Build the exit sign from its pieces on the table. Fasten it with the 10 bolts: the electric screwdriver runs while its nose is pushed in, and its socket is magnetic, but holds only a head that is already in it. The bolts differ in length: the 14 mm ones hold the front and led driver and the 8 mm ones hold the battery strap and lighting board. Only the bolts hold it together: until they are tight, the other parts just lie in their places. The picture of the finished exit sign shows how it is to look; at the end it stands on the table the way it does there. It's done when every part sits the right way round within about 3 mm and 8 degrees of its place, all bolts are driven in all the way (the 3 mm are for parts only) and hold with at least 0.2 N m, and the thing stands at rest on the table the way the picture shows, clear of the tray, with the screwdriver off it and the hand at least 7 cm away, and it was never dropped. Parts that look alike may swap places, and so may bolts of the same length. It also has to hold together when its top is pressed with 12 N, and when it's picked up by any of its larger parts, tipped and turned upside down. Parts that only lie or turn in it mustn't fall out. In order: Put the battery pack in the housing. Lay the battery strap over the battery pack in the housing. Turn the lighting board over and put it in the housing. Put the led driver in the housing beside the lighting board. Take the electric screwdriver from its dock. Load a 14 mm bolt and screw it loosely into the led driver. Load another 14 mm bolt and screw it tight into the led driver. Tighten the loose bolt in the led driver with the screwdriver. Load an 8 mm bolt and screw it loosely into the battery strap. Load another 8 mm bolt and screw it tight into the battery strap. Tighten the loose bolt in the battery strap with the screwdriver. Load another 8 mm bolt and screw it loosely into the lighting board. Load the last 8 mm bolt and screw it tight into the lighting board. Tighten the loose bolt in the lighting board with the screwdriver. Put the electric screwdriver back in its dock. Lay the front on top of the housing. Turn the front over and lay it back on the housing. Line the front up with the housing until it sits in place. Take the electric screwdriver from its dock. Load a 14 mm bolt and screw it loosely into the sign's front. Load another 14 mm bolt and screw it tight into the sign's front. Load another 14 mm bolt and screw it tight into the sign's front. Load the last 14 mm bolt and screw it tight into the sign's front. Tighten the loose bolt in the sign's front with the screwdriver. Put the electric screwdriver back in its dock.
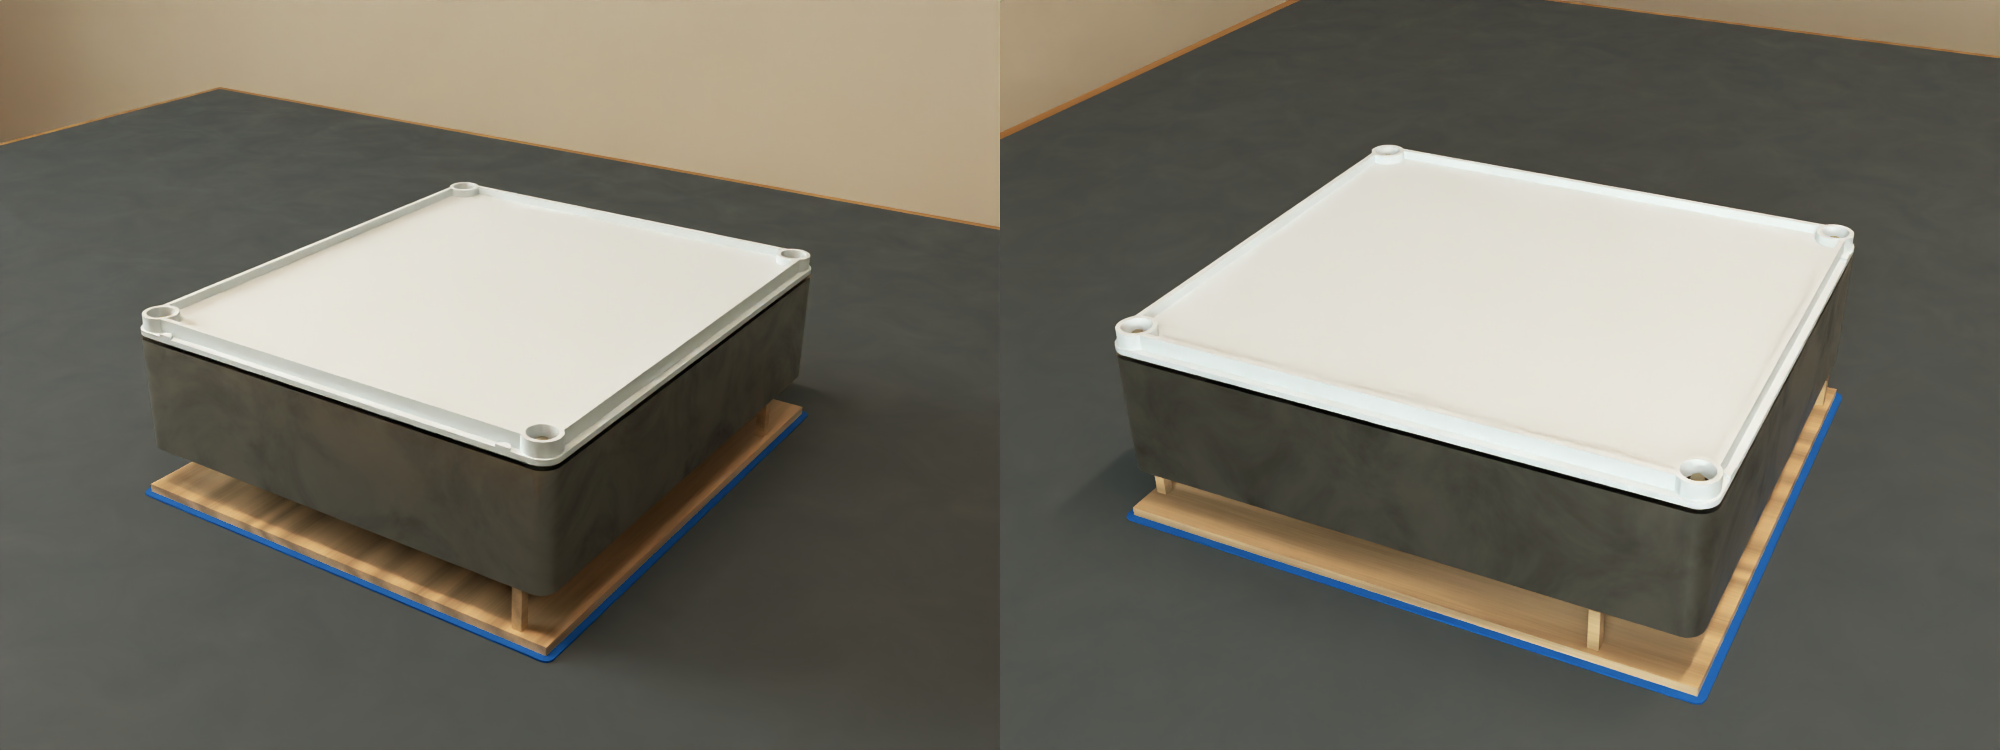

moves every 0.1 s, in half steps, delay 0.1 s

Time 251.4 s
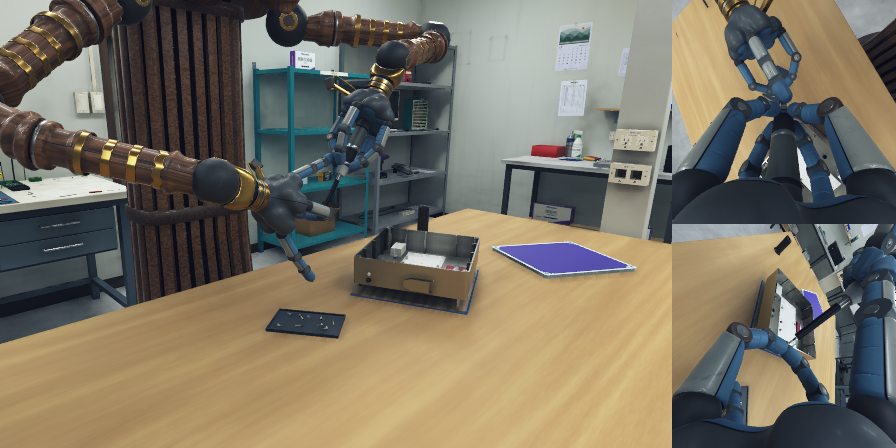C514 R494557490563538568576486437000t500493662i634500668m500507662r369500669e350501440 L507528504461582459416487553022t500520678i521501678m500479678r479501678e574447627

Lt501473482
Lt501473482
Lt501474482
Lt501474482
Lt501474483
Lt501474483
Lt501474483
Lt501474483
Lt501474483
Lt501474483
Lt501474483
Lt501474483
Lt501474483
Lt501474483
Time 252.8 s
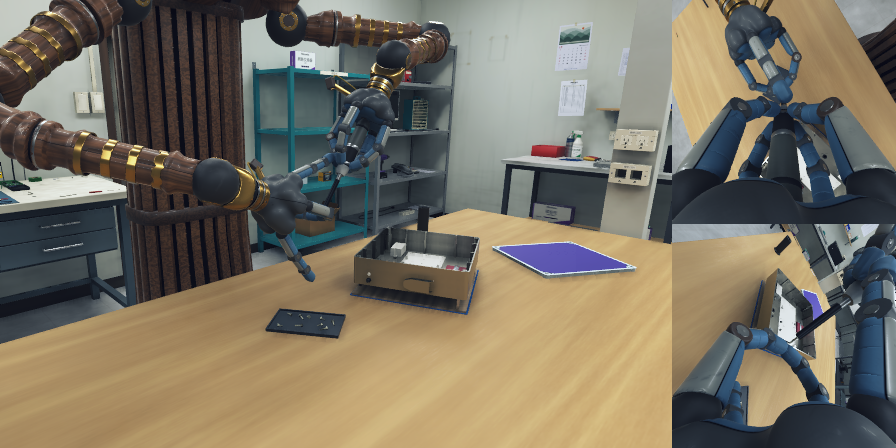C514 R494557490563538568576486437000t500493662i634500668m500507662r369500669e350501440 L507528504461582459416487553022t500520678i521501678m500479678r479501678e574447627

Lt501474483
Lt501474483
Lt501474483
Lt501474483
Lt501474483
Lt501474483
Lt501474483
Lt501474483
Lt501474483
Lt501474483
Lt501474483
Lt501474483
Lt501474483
Lt501474483
Lt501474483
Lt501474483
Lt501474483
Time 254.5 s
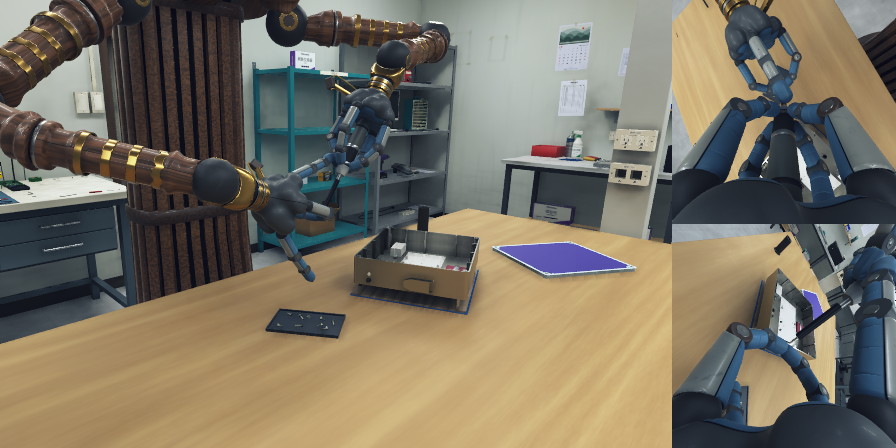C514 R494557490563538568576486437000t500493662i634500668m500507662r369500669e350501440 L507528504461582459416487553022t500520678i521501678m500479678r479501678e574447627

Lt501474483
Lt501474483
Lt501474483
Lt501474483
Lt501474483
Lt501474483
Lt501474483
Lt501474483
Lt501474483
Lt501474483
Lt501474483
Lt501474483
Lt501474483
Lt501474483
Lt501474483
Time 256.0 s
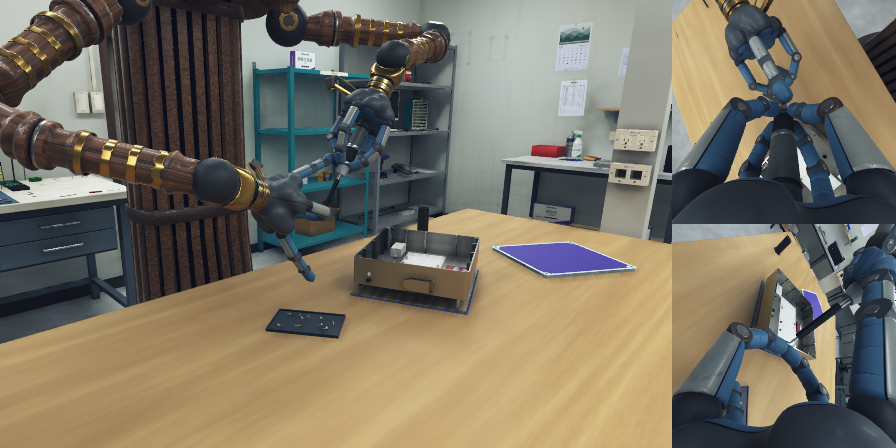C514 R494557490563538568576486437000t500493662i634500668m500507662r369500669e350501440 L507528504461582459416487553022t500520678i521501678m500478678r479501678e574447627

Lt501474483
Lt501474483
Lt501474483
Lt501474483
Lt501474483
Lt501474483
Lt501474483
Lt501474483
R498500502500502502500 L501498504t501474483
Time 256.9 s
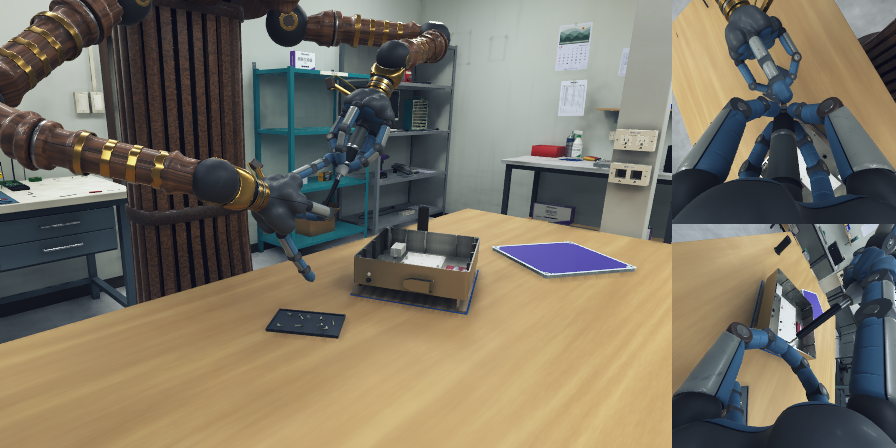C514 R494557490563538568576486437000t500493662i634500668m500507662r369500669e350501440 L507528504461582459416487553022t500520678i521501678m500478678r479501678e574447627

R496504497497504504500t500499500m500500499r496500497 L510502513t501474483
R495508493495504509500t500496500i508500493m500504500r489500492 L523506527502498498500t501474483
R492514487490508517500t500494501i508500494m500506501r486500489 L538510545508494497500t501474483r529502480e495482536
R490520481487512522500r489500491 L548512561513488494500t501474483
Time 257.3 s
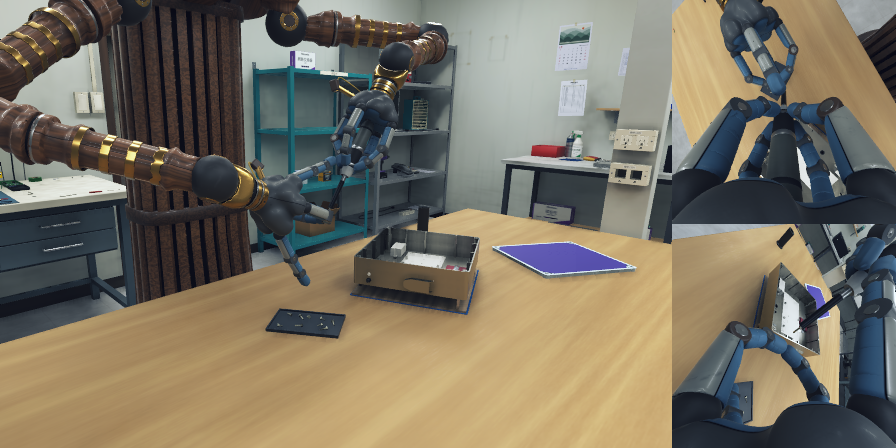C514 R494559489563543565575489435000t500491662i635500667m500508661r362500665e350497437 L511530508462583460415487552022t500520678i521501678m500478678r479501678e573447631

R489524474484514526500 L554516568520480488500t501474483m502531478
R487526474484516530500i505500496 L552516567526476485500t501474483e498446512
R487522474484516528500i505500496e573382437 L550512565528476484500t501474483
R487524474484514526500i505500496e573406453 L548514563528474484500t501474483e499444496
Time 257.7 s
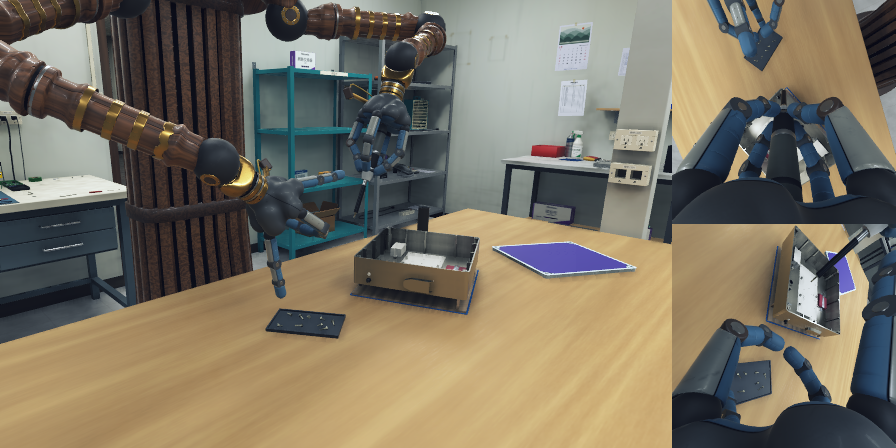C514 R491565483558562552569496428006t500487663i641500662m500513663r354500658e359475426 L523533522475592469408487536022t500520678i521501678m500479678r479501678e572438638

R487526478486514526500i504500496e571426467 L544514562526474485500t501474483
R489520478486514526500e557448483 L544508562526476485500t501474483
R488524480486514528500i502500498e541480495 L544514564528476486500t501474483
R489528476484516530500 L542522562528476484500t501474483
